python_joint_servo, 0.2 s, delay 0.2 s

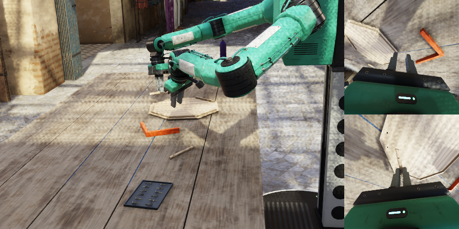R joints 70 31 -81 79 -96 81 0, 656 -148 77, -8 17 -98, -71 68 17, 8. L joints 57 53 -73 116 71 -63 24, 533 161 109, 19 -41 -89, 60 77 -23, 24. Torso joints 637. Base. Camera 268 1773 589, 17 -94 -31, -99 -16 -5
right.servo_j([1.226, 0.543, -1.416, 1.376, -1.683, 1.416, -0.006])
right.gripper.move(0.008)
left.servo_j([1.002, 0.927, -1.268, 2.029, 1.242, -1.097, 0.423])
left.gripper.move(0.024)
torso.move(0.637)
base.move(0.000, 0.000, 0.000)

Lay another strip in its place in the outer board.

right.servo_j([1.238, 0.537, -1.502, 1.352, -1.826, 1.407, -0.087])
right.gripper.move(0.000)
left.servo_j([1.047, 1.055, -1.336, 2.027, 1.305, -1.157, -0.153])
